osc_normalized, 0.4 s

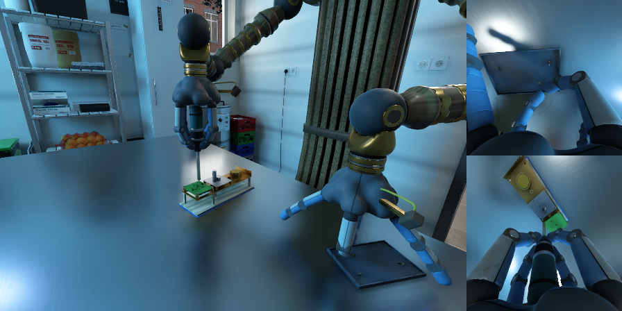R 668 -25 184, 1 0 -100, 96 28 1, 24, tips 0 -21 178, 21 0 178, -1 23 178, -23 -1 178. L 526 367 19, 0 0 -100, 96 27 0, 8, tips 0 14 163, 146 0 157, 0 -13 163, -146 0 157. Base. Camera 945 519 345, -57 -76 -32, -80 60 1

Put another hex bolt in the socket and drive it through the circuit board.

[0.000, 0.001, -0.032, 0.000, 0.000, 0.000, 0.90, 0.000, 0.000, 0.000, 0.000, 0.000, 0.000, 0.000, 0.000, 0.000, 0.000, 0.000, 0.000, 0.000, 0.000, 0.000, 0.000, 0.000, 0.000, 0.92, 0.000, 0.000, 0.000, 0.000, 0.000, 0.000, 0.000, 0.000, 0.000, 0.000, 0.000, 0.000, 0.000, 0.000, 0.000]
